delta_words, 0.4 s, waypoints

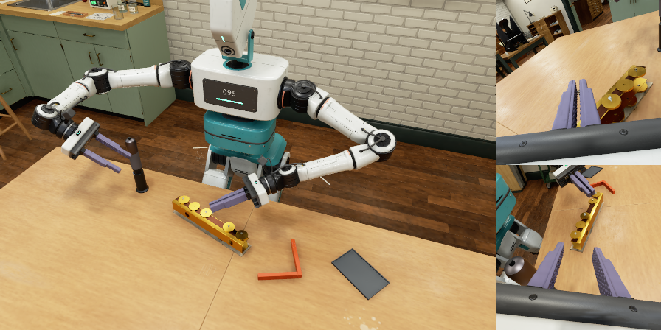R -396 680 826, 82 56 -13, -33 26 -91, 50. L -92 762 712, -92 25 -30, -24 24 94, 6. Base. Camera 895, 1 64 77, 100 -2 0

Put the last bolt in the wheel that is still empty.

R away 1 tipaway 1 L left 55 down 20 away 55 tipaway 9 ccw 1 tipleft 7 close 6 B500500500
